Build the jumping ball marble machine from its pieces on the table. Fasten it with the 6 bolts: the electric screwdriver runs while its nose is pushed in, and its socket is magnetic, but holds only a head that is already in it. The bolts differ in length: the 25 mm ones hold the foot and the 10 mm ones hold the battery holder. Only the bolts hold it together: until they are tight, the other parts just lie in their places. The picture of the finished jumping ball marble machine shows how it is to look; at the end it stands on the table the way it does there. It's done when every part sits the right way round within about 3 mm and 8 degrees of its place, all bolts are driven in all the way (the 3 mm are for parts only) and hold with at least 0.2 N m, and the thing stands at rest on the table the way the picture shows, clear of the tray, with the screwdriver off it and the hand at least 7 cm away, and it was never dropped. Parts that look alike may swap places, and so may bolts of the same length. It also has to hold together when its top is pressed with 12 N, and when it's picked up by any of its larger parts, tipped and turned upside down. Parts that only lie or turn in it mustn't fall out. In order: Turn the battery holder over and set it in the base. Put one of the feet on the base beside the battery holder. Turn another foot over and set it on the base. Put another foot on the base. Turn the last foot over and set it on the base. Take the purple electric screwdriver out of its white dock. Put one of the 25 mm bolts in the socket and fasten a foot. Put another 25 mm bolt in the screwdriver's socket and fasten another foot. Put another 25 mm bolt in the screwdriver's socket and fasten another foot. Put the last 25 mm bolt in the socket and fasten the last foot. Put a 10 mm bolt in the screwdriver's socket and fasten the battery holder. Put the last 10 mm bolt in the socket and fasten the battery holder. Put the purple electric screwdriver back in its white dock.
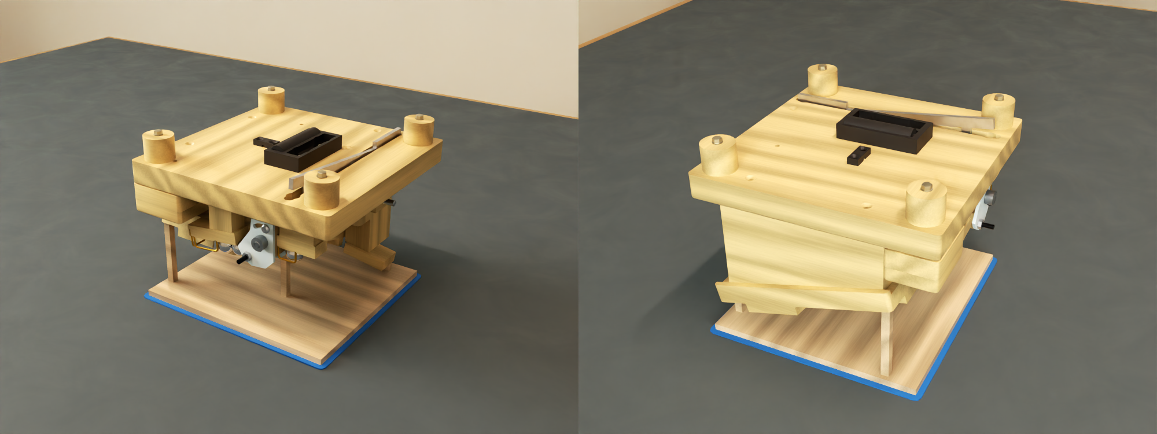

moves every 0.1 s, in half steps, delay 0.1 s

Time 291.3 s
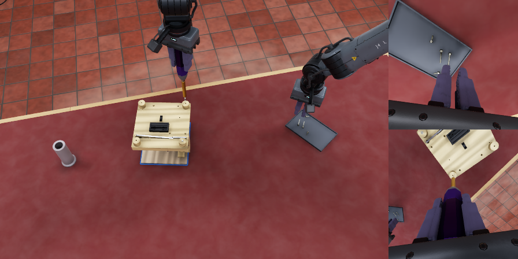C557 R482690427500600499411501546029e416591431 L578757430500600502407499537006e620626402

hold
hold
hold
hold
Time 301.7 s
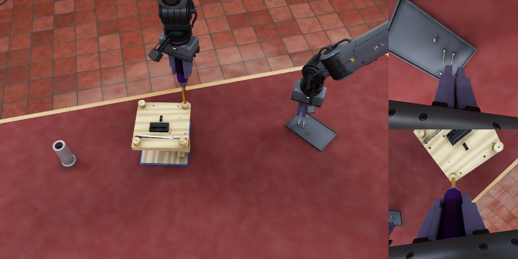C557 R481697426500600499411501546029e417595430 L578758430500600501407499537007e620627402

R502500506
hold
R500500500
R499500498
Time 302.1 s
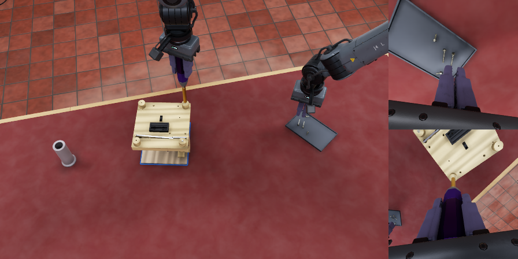C557 R481697427500600499411501546029e417595430 L578758430500600501407499537007e620627402

hold
hold
hold
hold
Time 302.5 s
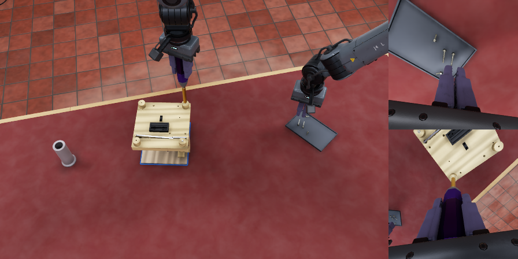C557 R481697427500600499411501546029e417595430 L578758430500600501407499537007e620627402

hold
hold
R500502500
R499506498
R499508498
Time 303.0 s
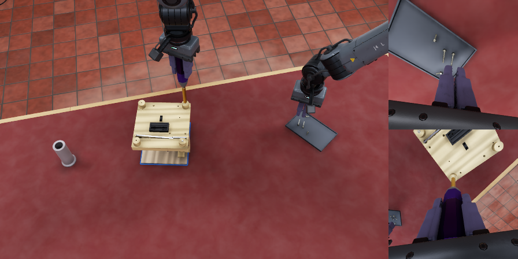C557 R481698426500600499411501546029e417596430 L578758430500600501407499537007e620627402

R499510498
hold
R500508500
hold
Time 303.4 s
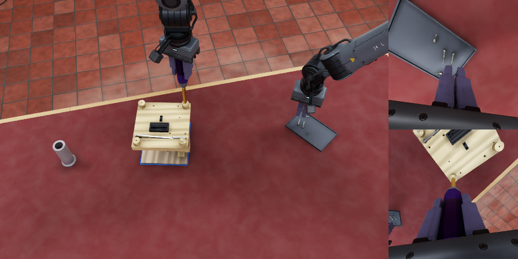C557 R481698426500600499411500546029e417596430 L578758430500600501407499537007e620627402

R497508499
hold
hold
hold
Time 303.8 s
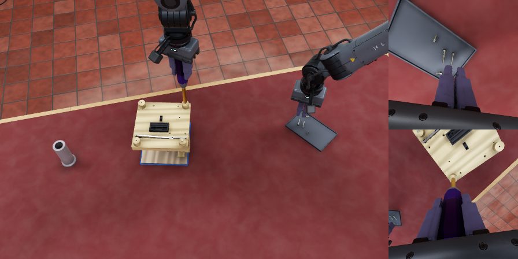C557 R481699426501600500411501546029e417596430 L578758430500600501407499537007e620627402

hold
hold
hold
hold
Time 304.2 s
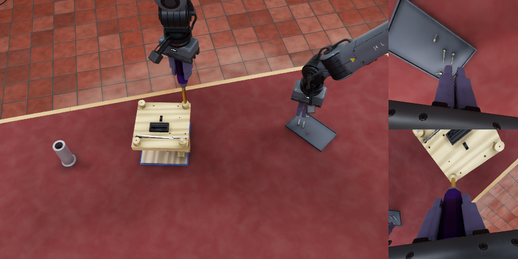C557 R481699426501600499411501546029e417596430 L578758430500600501407499537007e620627402

R499508498
hold
hold
hold
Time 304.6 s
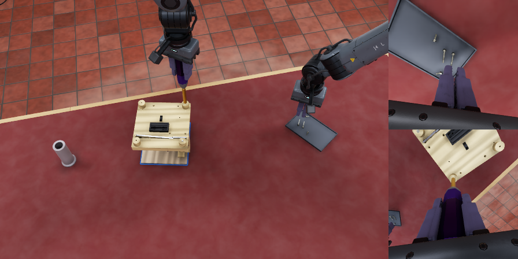C557 R481699426500600500411500546029e417596430 L578758430500600501407499537007e620627402

hold
hold
hold
hold
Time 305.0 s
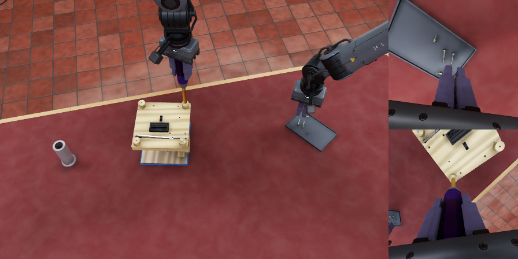C557 R481699426500600500411501546029e417596430 L578758430500600501407499537007e620627402

hold
hold
hold
hold
